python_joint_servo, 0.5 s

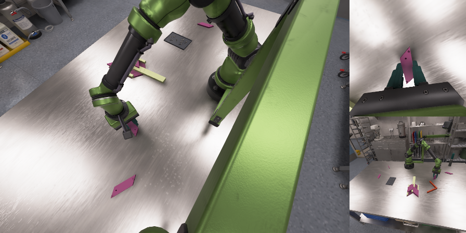R joints -53 41 5 92 -19 56 65, 259 393 786, 0 0 -100, 34 94 0, 27. Camera 11 450 1282, 21 -34 -92, -85 -52 0
arm.servo_j([-0.924, 0.714, 0.088, 1.599, -0.335, 0.971, 1.133])
arm.gripper.move(0.027)

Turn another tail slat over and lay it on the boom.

arm.servo_j([-0.720, 0.672, 0.195, 1.516, -0.445, 1.130, 0.505])
arm.gripper.move(0.019)
